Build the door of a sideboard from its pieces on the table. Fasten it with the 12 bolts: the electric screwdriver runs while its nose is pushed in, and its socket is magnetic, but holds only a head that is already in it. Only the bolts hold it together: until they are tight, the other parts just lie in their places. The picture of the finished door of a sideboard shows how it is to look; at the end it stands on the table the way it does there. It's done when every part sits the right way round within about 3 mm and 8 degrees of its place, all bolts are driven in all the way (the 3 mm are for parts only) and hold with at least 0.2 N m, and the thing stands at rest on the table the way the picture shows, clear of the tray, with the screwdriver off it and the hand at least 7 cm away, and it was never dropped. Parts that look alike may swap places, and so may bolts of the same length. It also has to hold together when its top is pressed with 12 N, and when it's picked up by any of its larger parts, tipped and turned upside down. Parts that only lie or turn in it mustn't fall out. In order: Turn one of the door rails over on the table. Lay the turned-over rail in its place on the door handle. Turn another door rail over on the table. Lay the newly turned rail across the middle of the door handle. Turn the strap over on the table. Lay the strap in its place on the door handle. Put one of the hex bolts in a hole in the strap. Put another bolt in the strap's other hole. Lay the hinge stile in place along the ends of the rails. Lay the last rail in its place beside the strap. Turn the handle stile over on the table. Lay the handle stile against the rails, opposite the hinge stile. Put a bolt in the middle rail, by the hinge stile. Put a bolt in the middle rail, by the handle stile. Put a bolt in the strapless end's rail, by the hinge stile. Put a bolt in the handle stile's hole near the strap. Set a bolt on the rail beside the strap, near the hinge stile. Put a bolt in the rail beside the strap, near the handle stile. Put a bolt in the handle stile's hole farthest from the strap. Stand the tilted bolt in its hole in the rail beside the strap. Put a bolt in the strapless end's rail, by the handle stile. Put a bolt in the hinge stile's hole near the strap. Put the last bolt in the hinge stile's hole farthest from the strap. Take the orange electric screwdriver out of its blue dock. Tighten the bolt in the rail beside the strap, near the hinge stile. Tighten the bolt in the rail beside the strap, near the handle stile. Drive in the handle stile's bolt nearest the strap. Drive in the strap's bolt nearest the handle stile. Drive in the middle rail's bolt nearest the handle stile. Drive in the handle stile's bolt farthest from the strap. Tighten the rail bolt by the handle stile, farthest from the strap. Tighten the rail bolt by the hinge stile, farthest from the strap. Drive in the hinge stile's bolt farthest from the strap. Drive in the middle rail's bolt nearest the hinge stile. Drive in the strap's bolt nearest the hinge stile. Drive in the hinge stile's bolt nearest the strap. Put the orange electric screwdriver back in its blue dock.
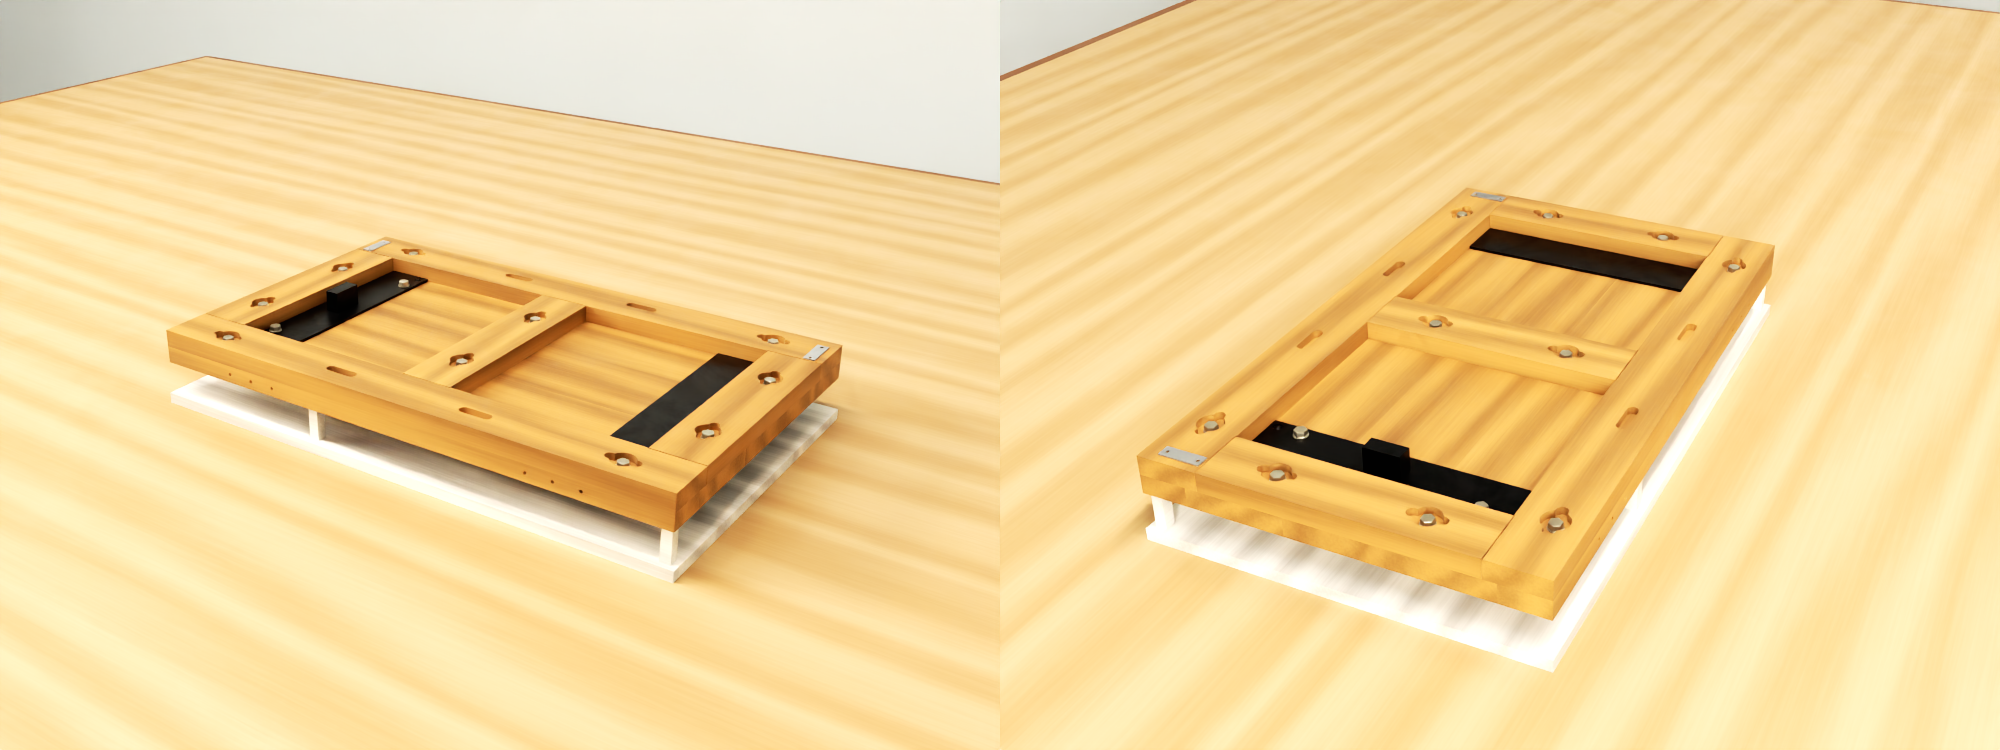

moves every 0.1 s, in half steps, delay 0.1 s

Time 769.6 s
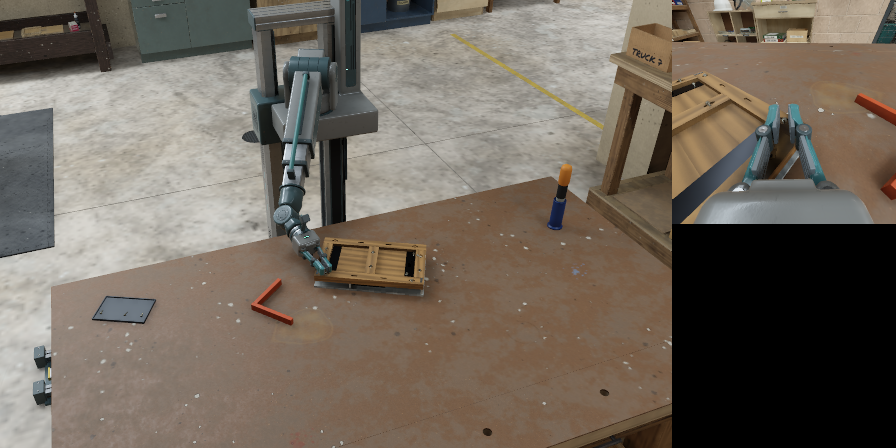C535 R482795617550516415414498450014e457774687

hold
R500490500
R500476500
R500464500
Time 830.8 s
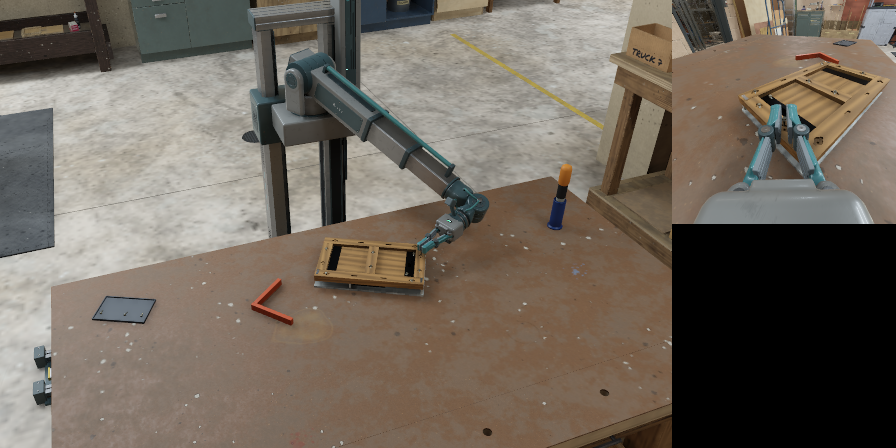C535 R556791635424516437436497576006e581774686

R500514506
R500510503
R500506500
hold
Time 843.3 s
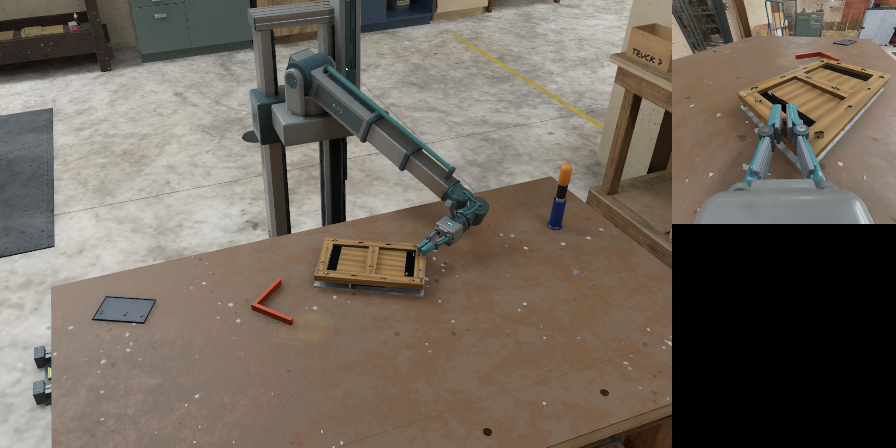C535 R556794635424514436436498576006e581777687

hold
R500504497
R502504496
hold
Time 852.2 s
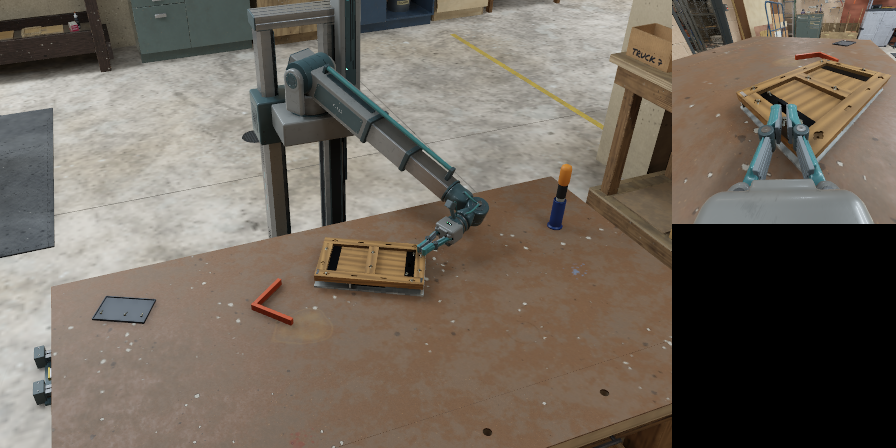C535 R556794635424514437436498577005e581777687

hold
hold
R504504502
R503504503
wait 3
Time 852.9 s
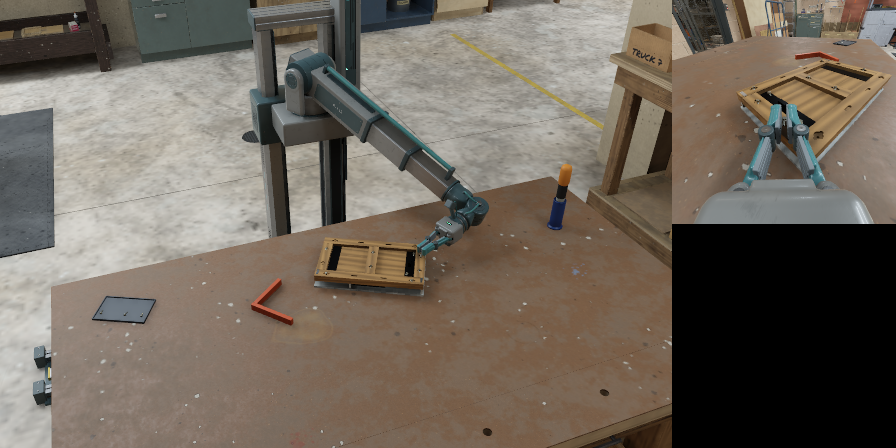C535 R556794635424514436436498576005e581777687

hold
hold
hold
hold
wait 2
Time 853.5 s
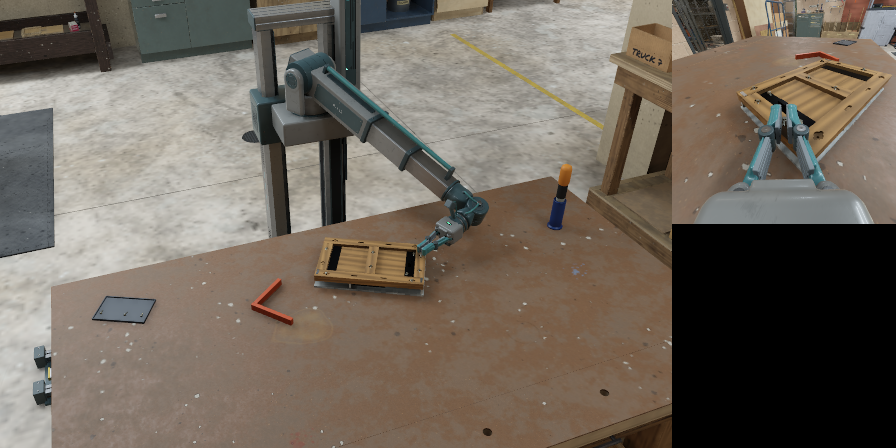C535 R556794635424514436435498576005e581777687

hold
hold
hold
hold
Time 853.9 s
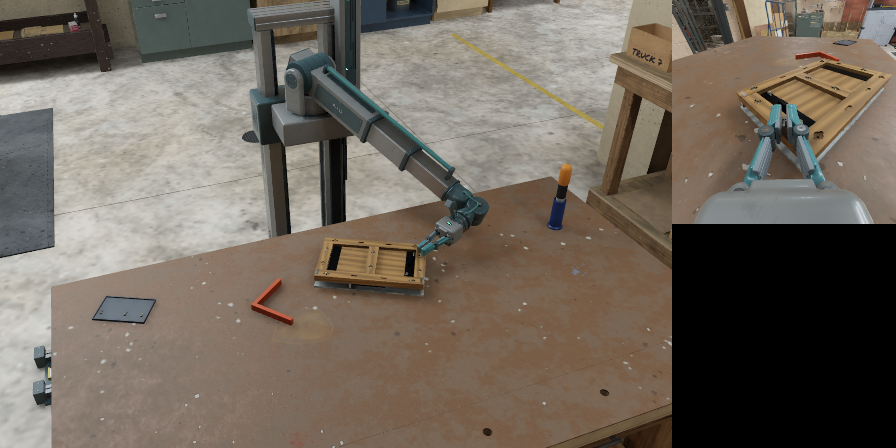C535 R556794635424514436435498576005e581777687

hold
hold
hold
R503504500
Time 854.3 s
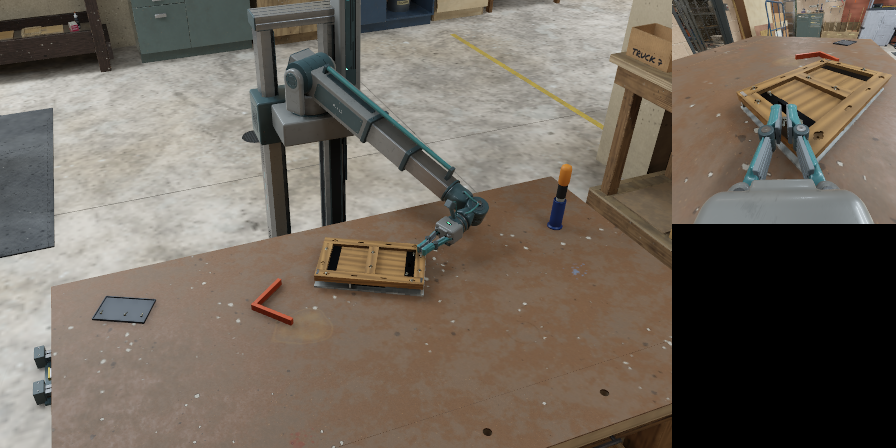C535 R556794635424514436435498576005e581777687

R504504499
hold
hold
hold
hold
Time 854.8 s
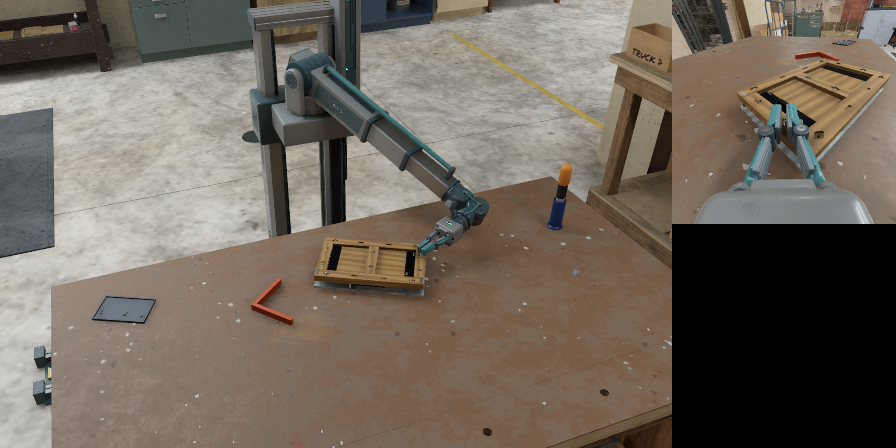C535 R556794635424514437436498577005e581777687

hold
hold
hold
hold
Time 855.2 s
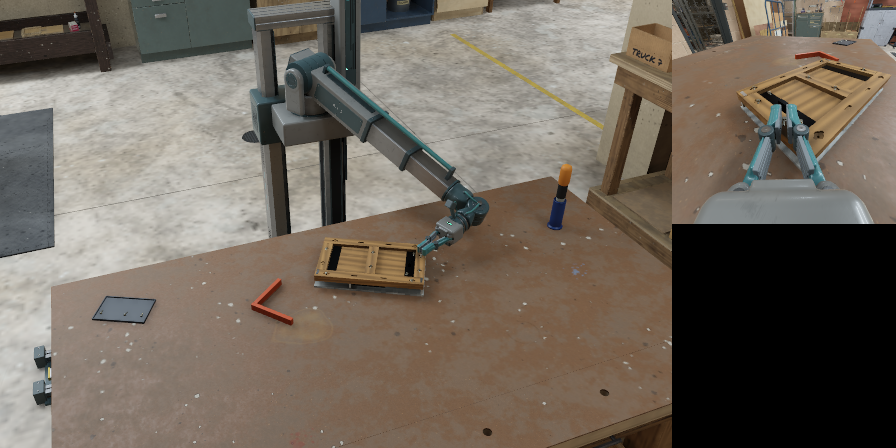C535 R556794635424514437436498577005e581777687

hold
hold
hold
hold
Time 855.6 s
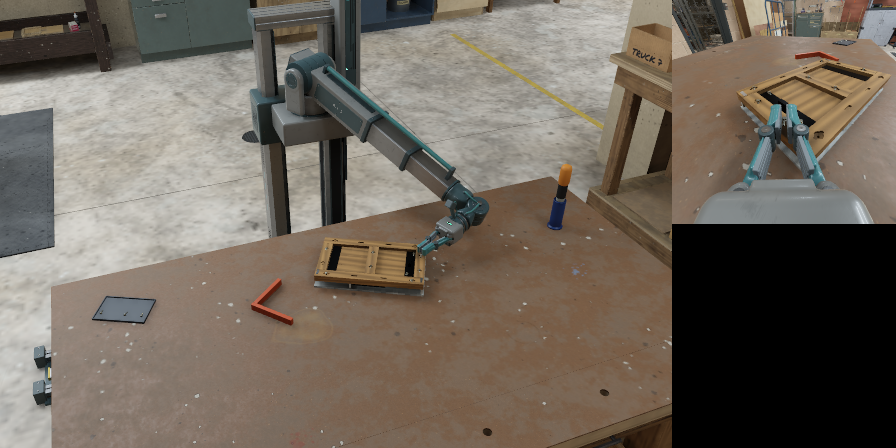C535 R556794635424514437436498577005e581777687

hold
hold
hold
hold
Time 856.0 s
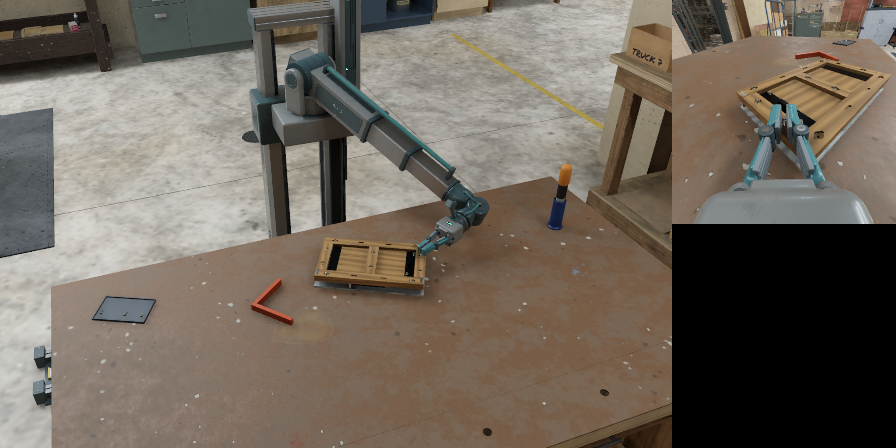C535 R556794635424514437436498577005e581777687

hold
R504504502
hold
hold
hold
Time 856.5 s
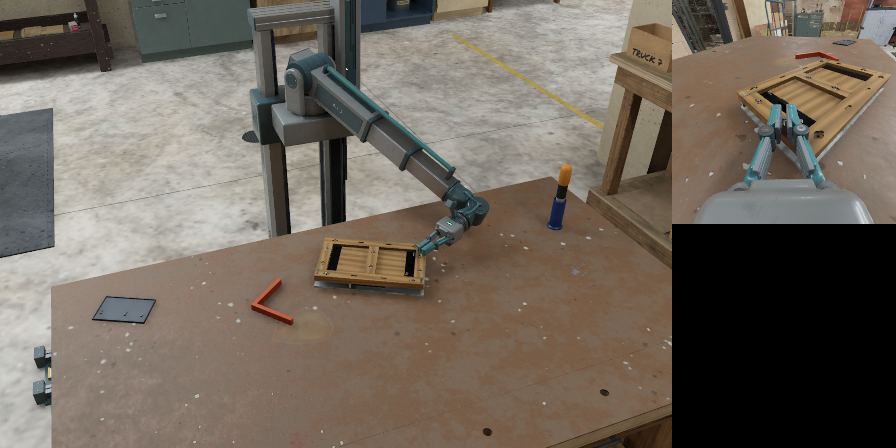C535 R556794635424514437436498577005e582777687

R503504500
hold
hold
hold
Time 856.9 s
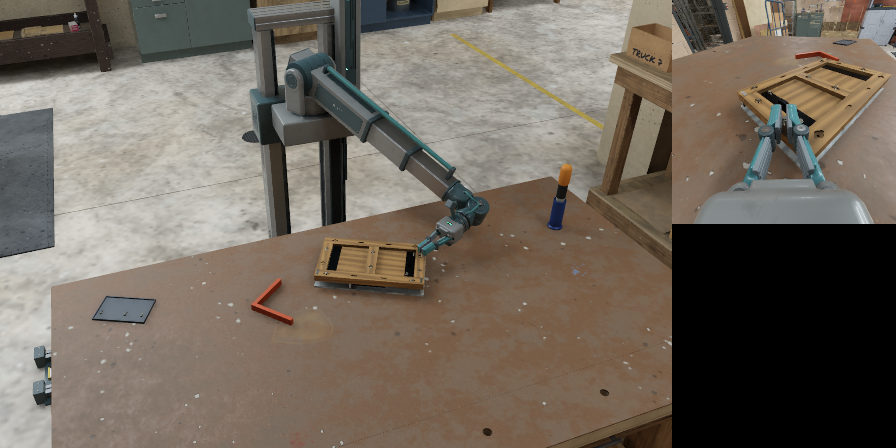C535 R556794635424514437436498577005e582777687

hold
hold
hold
hold
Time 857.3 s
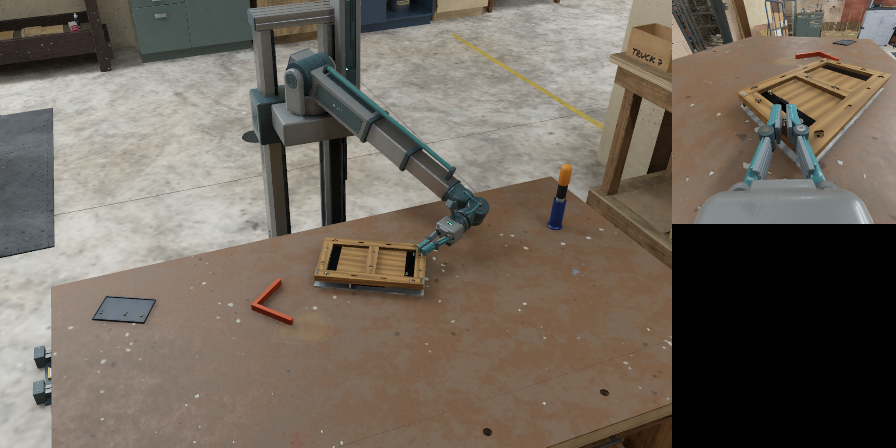C535 R556794635424514437436498577005e582777687

hold
hold
hold
hold
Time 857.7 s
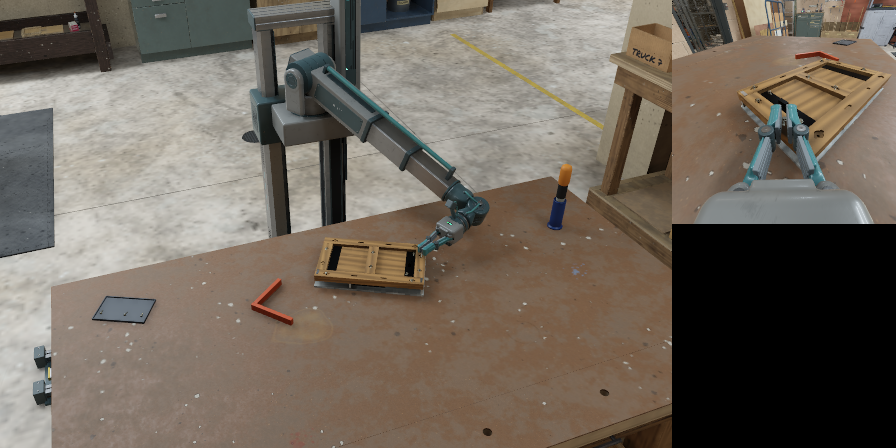C535 R556794635424514437436498577005e582777687

R502504499
R499506498
R496506498
hold
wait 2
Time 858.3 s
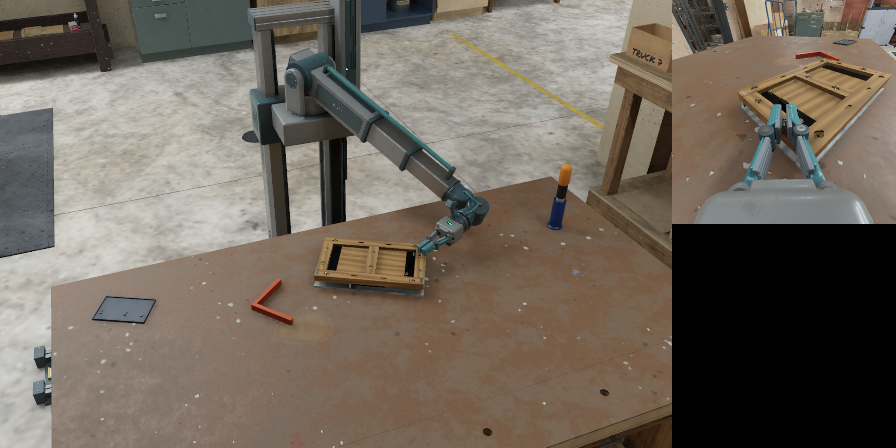C535 R556794635424514436435498576005e581777687

hold
hold
hold
hold
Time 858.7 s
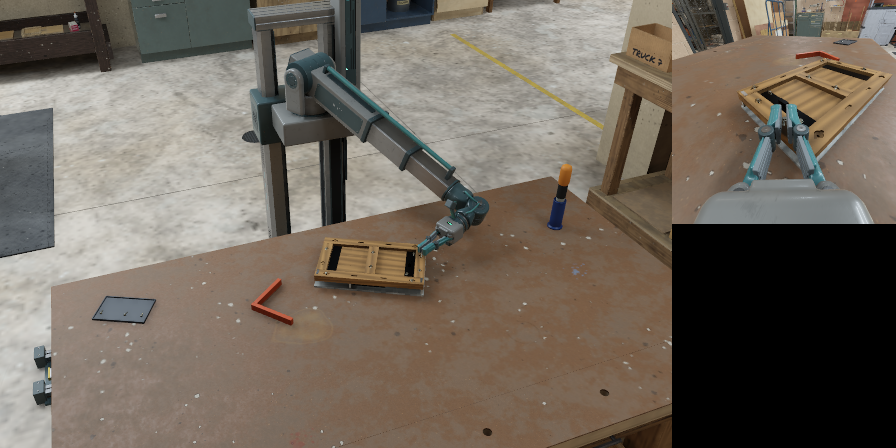C535 R556794635424514436435498576005e581777687

hold
hold
hold
hold
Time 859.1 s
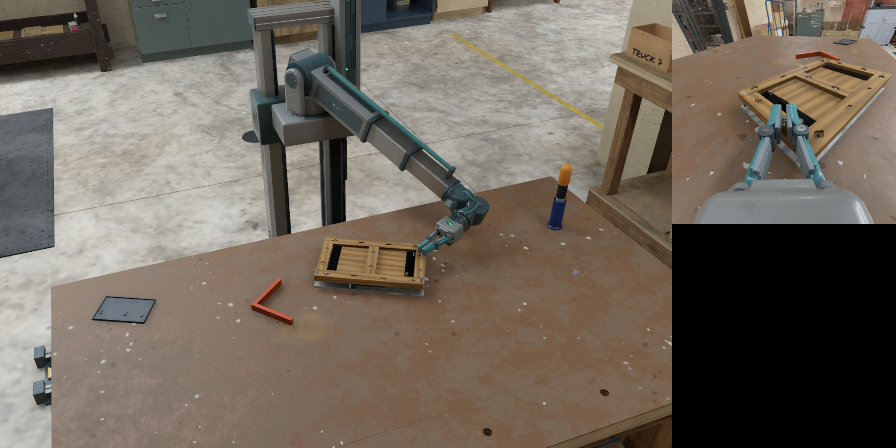C535 R556794635424514436435498576005e581777687

hold
hold
hold
hold
hold
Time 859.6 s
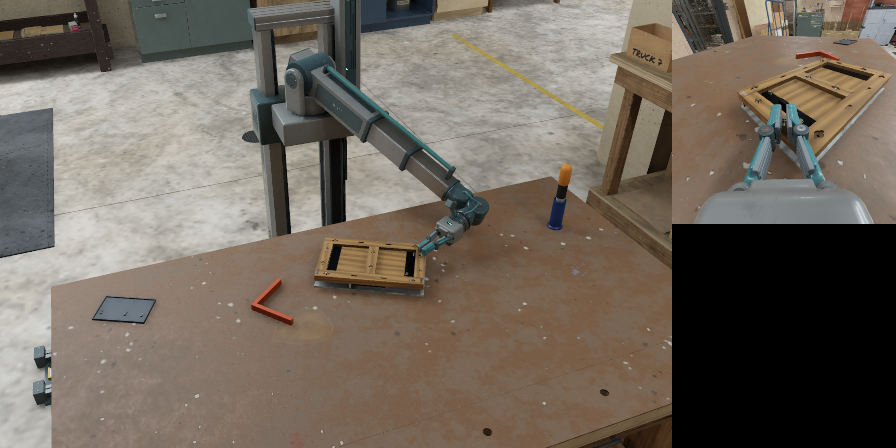C535 R556794635424514436435498576005e581777687

R496506495
R495504494
hold
hold
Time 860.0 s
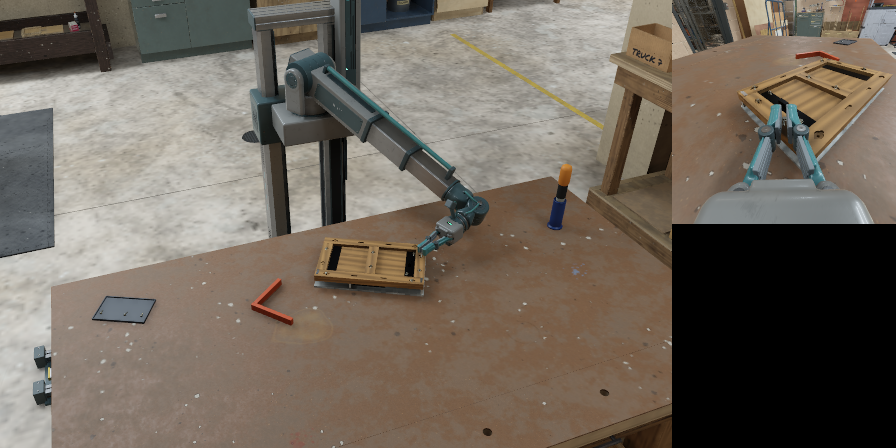C535 R556794635424515436436498576005e581777687

hold
hold
hold
hold
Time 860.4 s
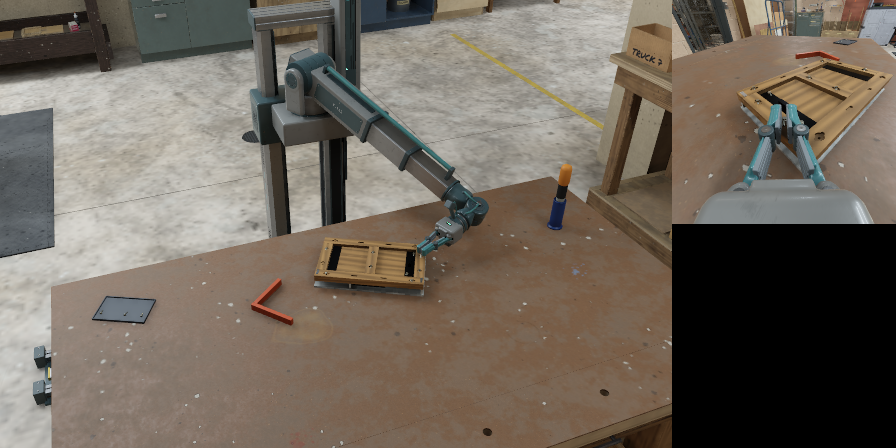C535 R556794635424515436436498576005e581777687

hold
hold
hold
hold
hold
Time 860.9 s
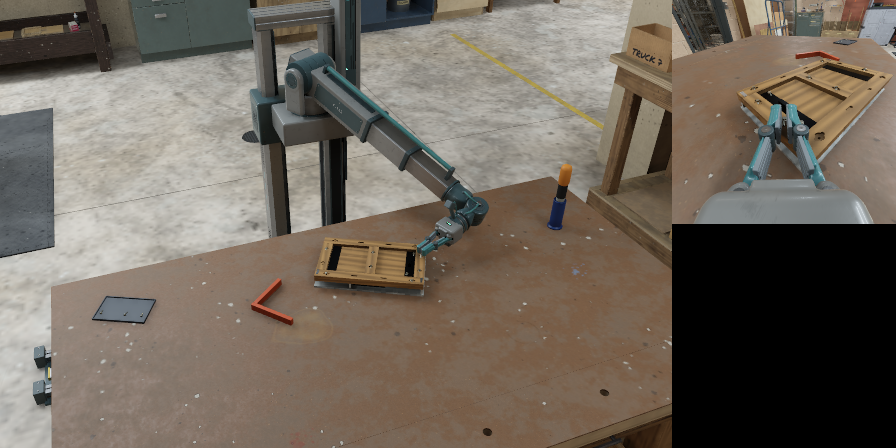C535 R556794635424515436436498576005e581777687

hold
hold
hold
hold
hold
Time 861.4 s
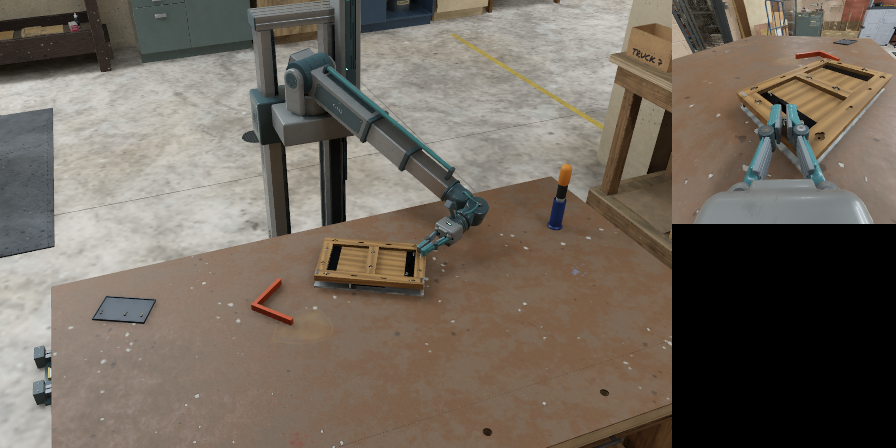C535 R556794635424515436436498576005e581777687

hold
hold
hold
hold
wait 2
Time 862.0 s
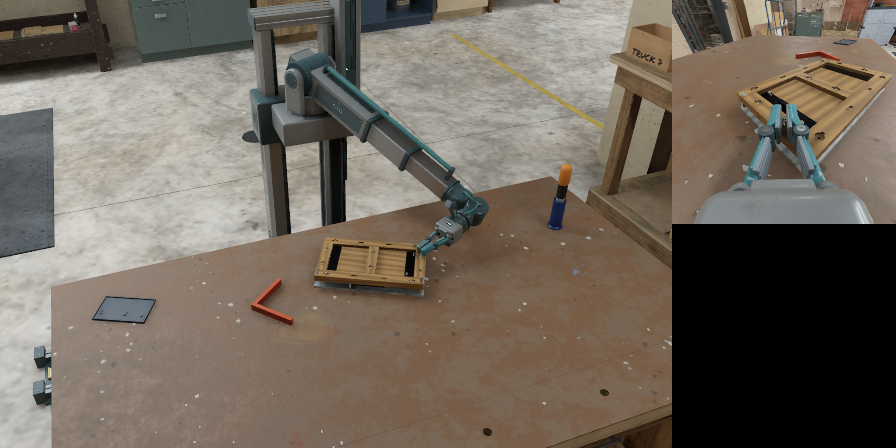C535 R556794635424515436436498576005e581777687

hold
hold
hold
hold
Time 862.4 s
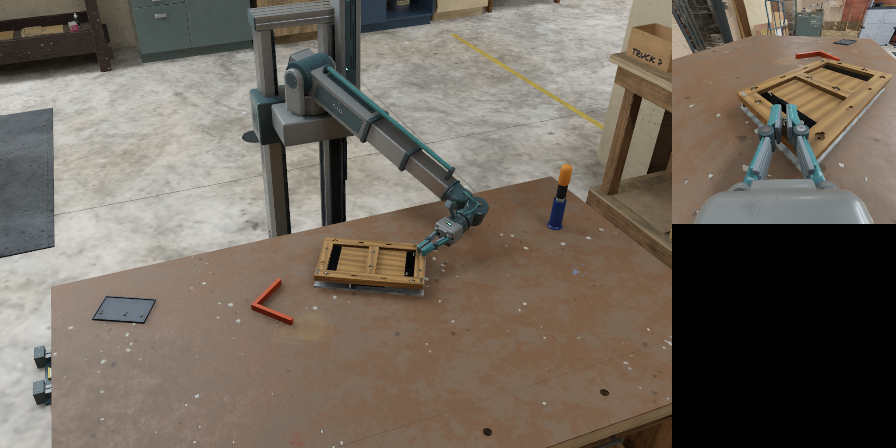C535 R556794635424515436436498576005e581777687

hold
hold
hold
hold
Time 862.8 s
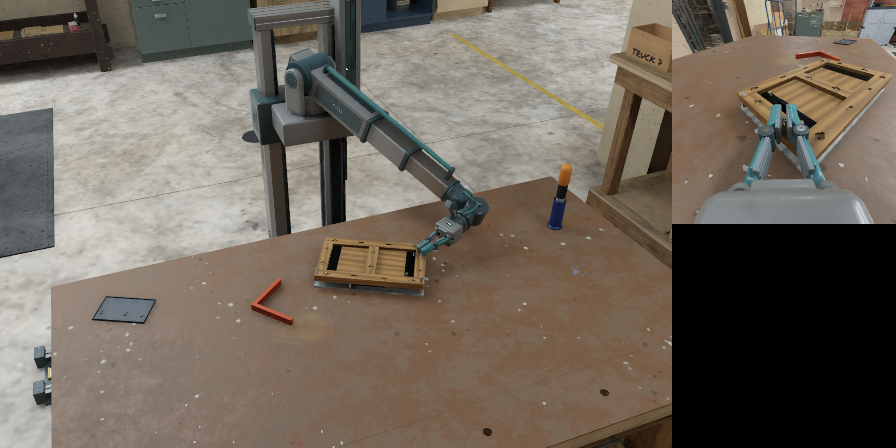C535 R556794635424515436436498576005e581777687

hold
hold
hold
hold
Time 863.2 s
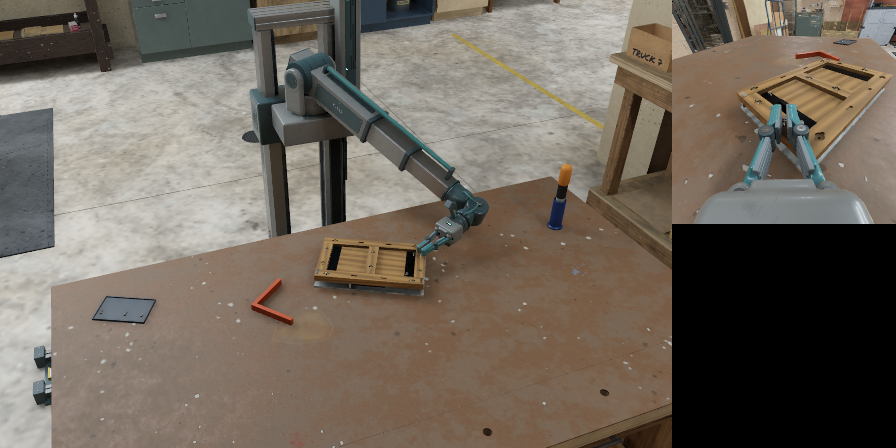C535 R556794635424515436436498576005e581777687

hold
hold
hold
hold
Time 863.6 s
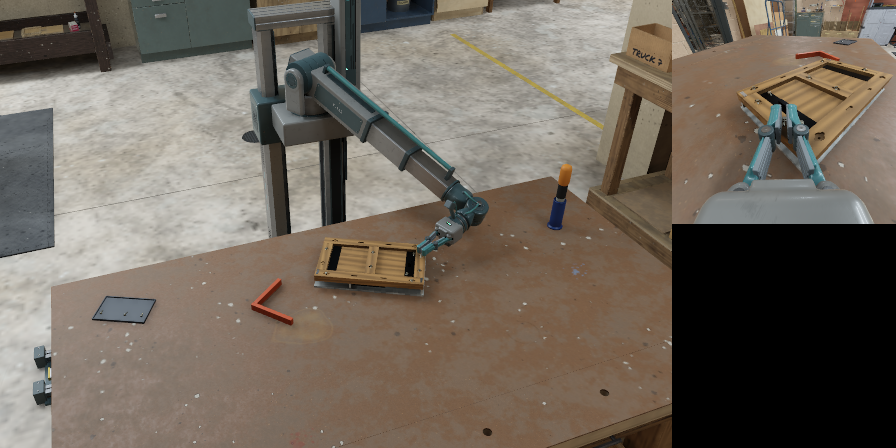C535 R556794635424515436436498576005e581777687

hold
hold
hold
hold
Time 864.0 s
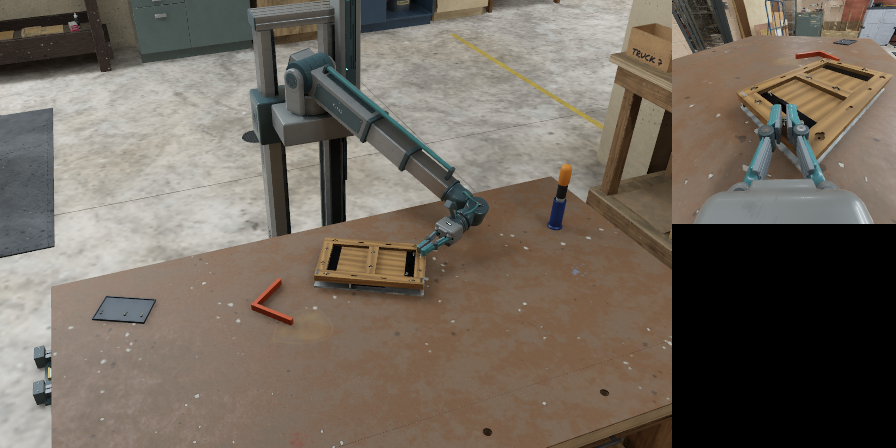C535 R556794635424515436436498576005e581777687

hold
hold
hold
hold
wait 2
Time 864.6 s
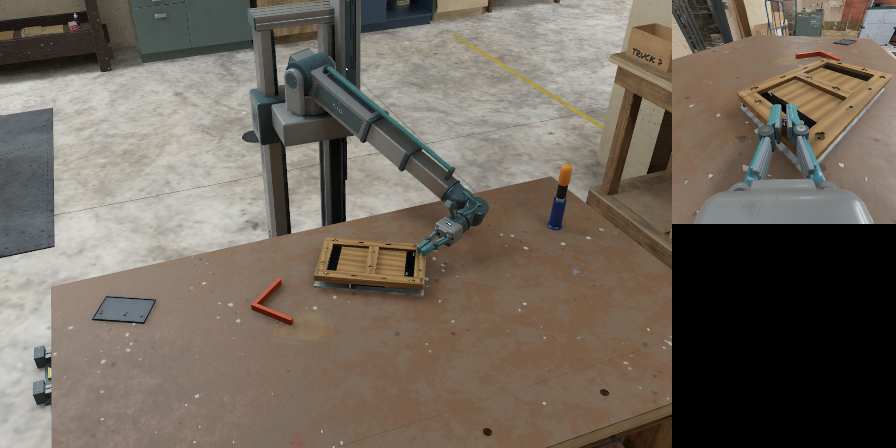C535 R556794635424515436436498576005e581777687

hold
hold
hold
hold
hold
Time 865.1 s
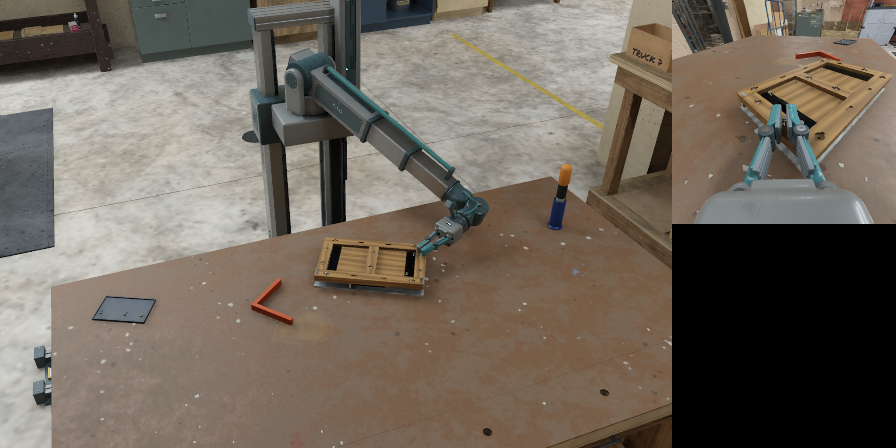C535 R556794635424515436436498576005e581777687

hold
hold
hold
hold
hold
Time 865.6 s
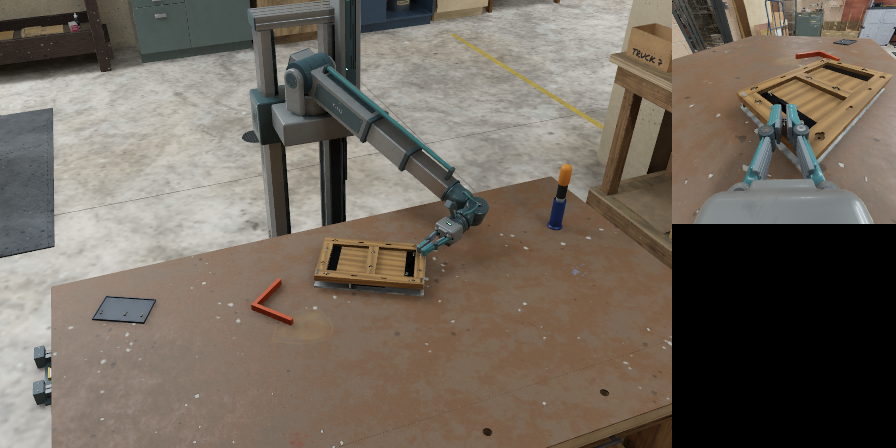C535 R556794635424515436436498576005e581777687

hold
hold
hold
hold
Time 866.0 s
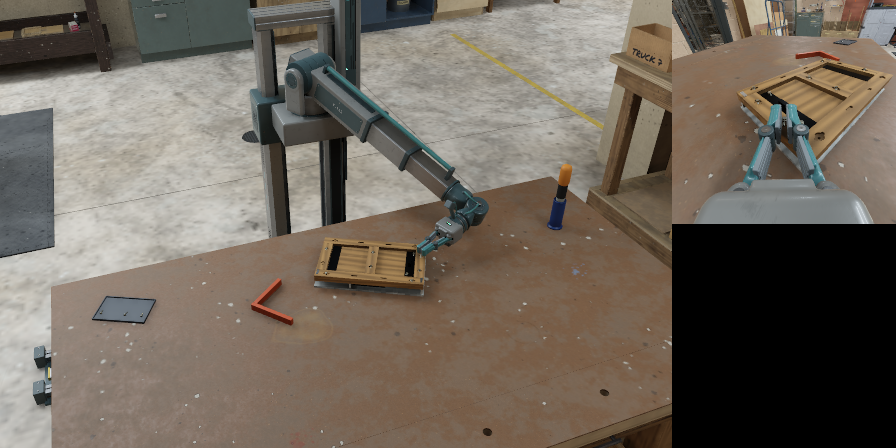C535 R556794635424515436436498576005e581777687

hold
hold
hold
hold
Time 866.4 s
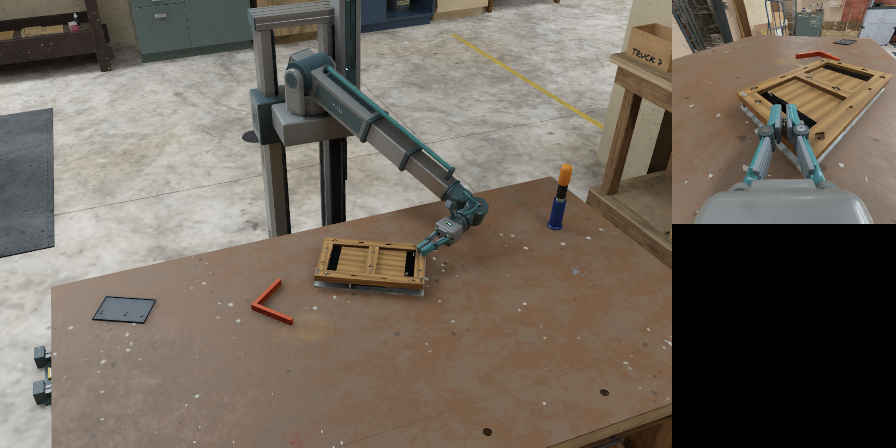C535 R556794635424515436436498576005e581777687

hold
hold
hold
hold
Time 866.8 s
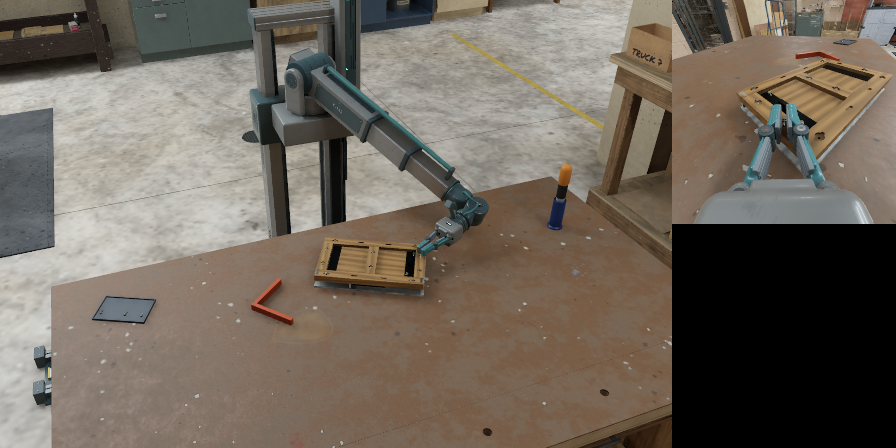C535 R556794635424515436436498576005e581777687

hold
hold
hold
hold
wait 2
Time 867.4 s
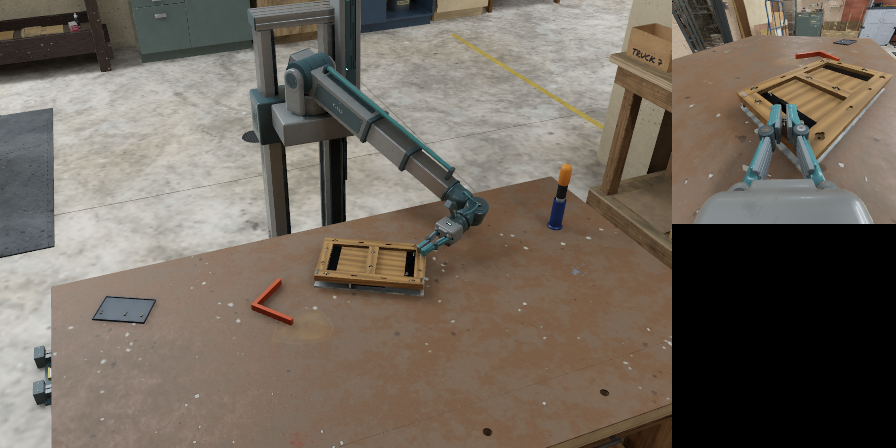C535 R556794635424515436436498576005e581777687

hold
hold
hold
hold
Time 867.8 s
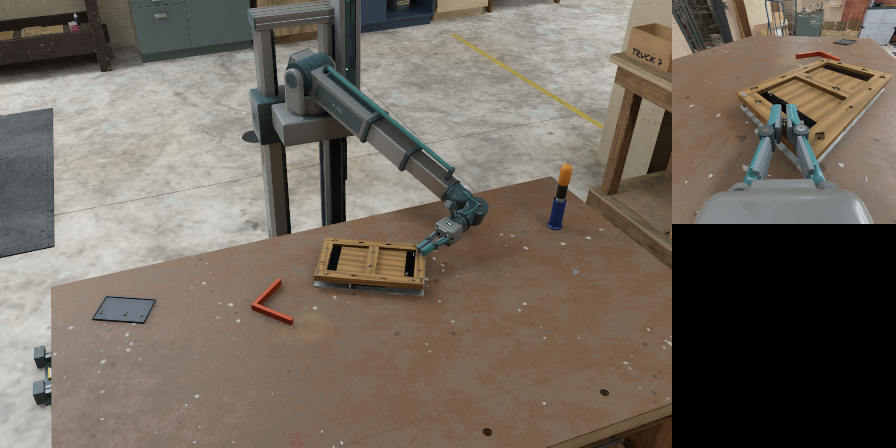C535 R556794635424515436436498576005e581777687

hold
hold
hold
hold
hold
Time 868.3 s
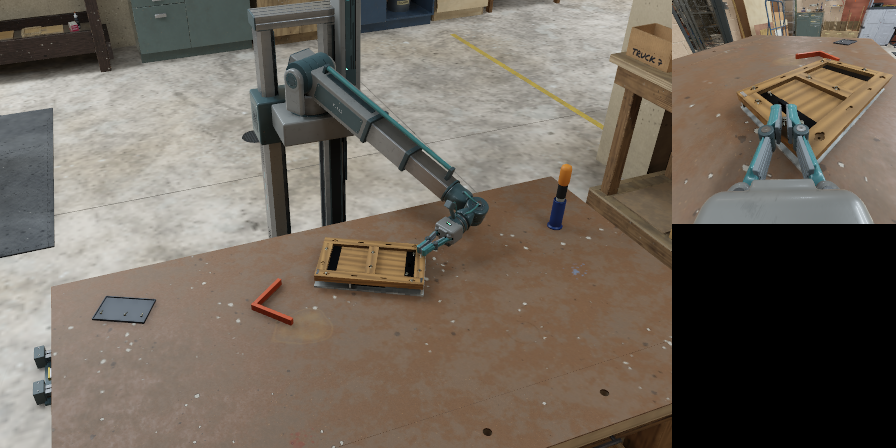C535 R556794635424515436436498576005e581777687

hold
hold
hold
hold
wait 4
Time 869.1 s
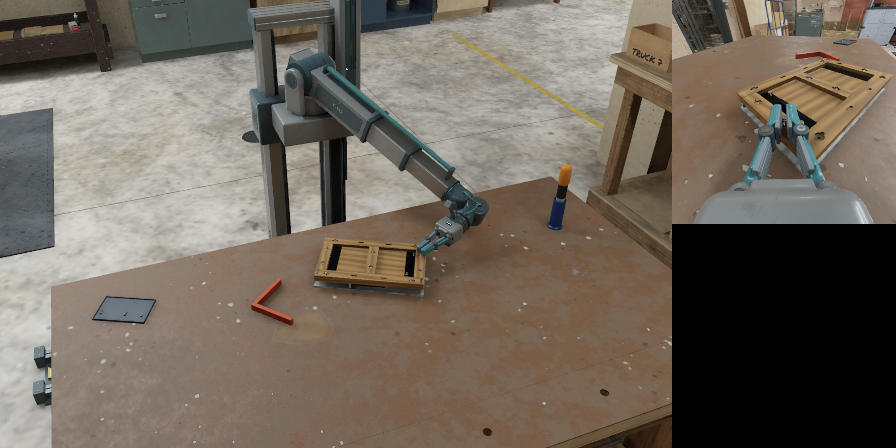C535 R556794635424515436436498576005e581777687

hold
hold
hold
hold
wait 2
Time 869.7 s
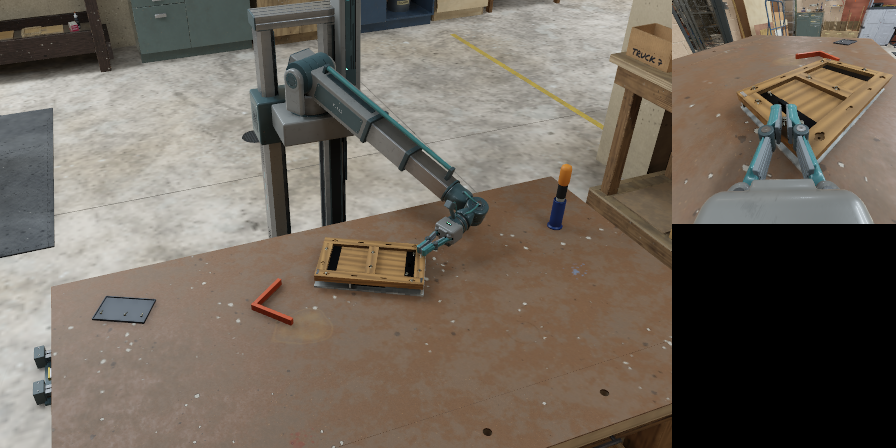C535 R556794635424515436436498576005e581777687

hold
hold
hold
hold
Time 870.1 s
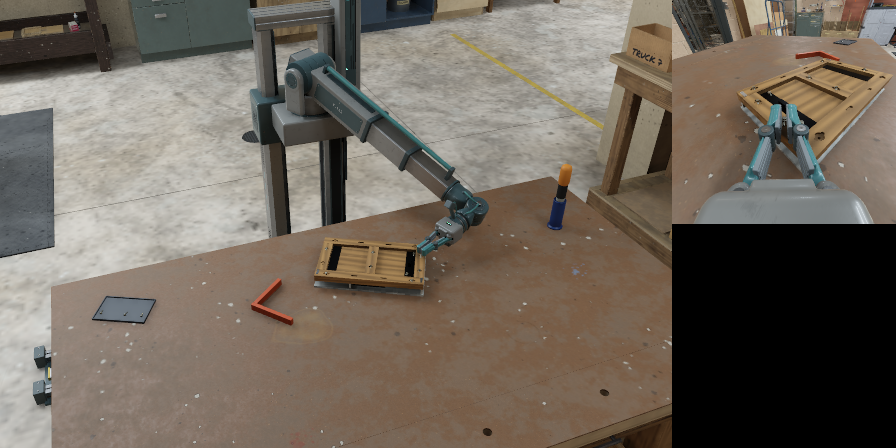C535 R556794635424515436436498576005e581777687

hold
hold
hold
hold
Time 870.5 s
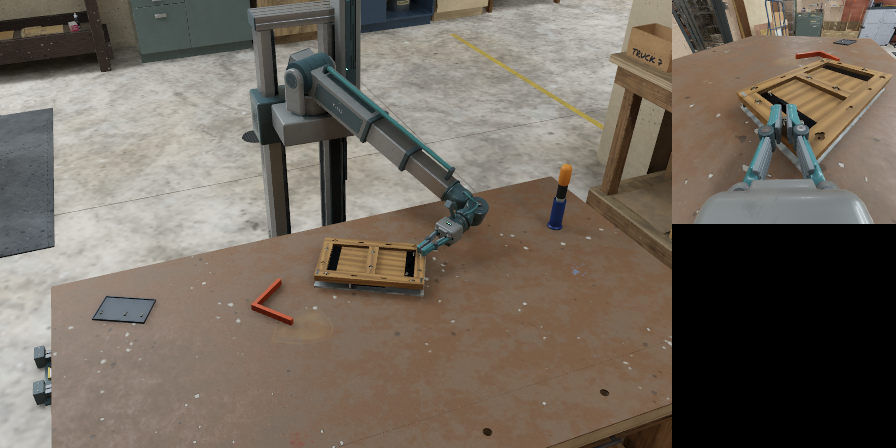C535 R556794635424515436436498576005e581777687

hold
hold
hold
hold
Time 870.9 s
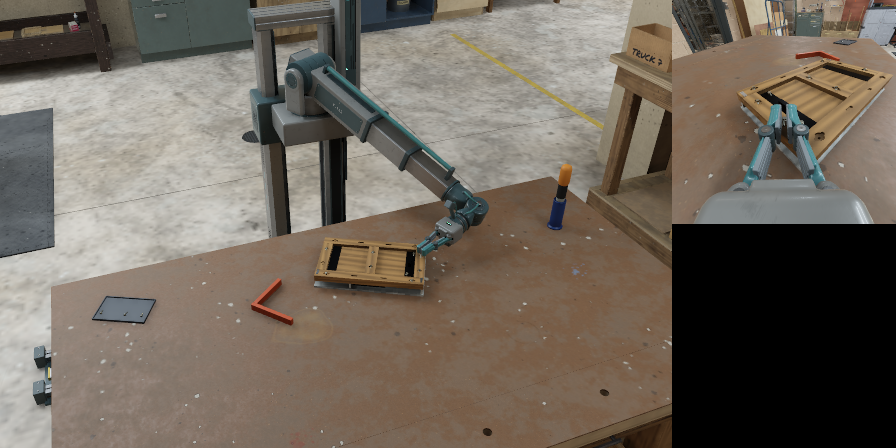C535 R556794635424515436436498576005e581777687

hold
hold
hold
hold
hold
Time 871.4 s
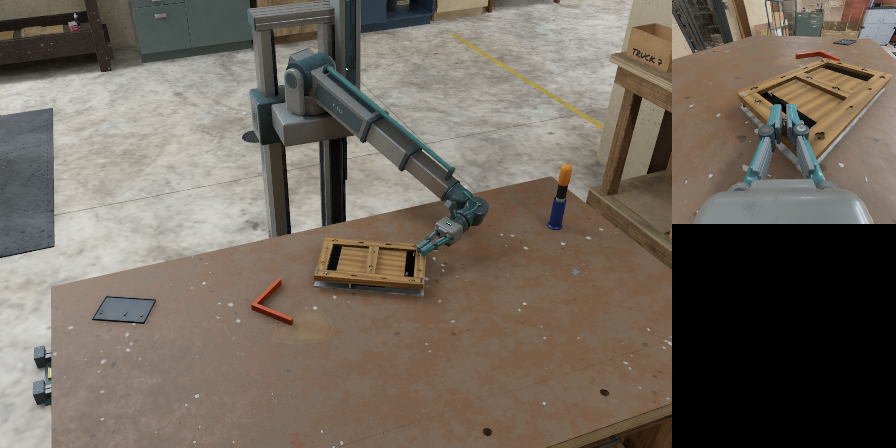C535 R556794635424515436436498576005e581777687

hold
hold
hold
hold
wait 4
